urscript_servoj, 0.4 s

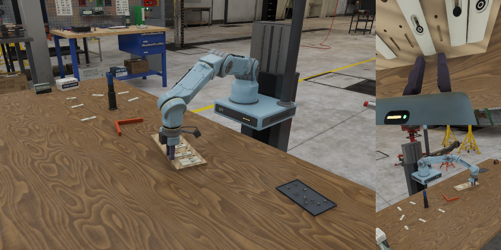R joints -24 70 -12 43 -11 79 9, 728 239 25, 2 -1 -100, 28 96 -1, 24. Torso joints 455. Base. Camera 1269 994 551, -58 -71 -40, -78 63 0
servoj([-0.4185, 1.2280, -0.2107, 0.7553, -0.1955, 1.3714, 0.1626])
rq_move(171)
set_torso([0.455])
set_base([0.000, 0.000, 0.0000])

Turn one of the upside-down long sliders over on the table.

servoj([-0.4039, 1.2279, -0.1998, 0.7505, -0.1987, 1.3938, 0.1275])
rq_move(224)
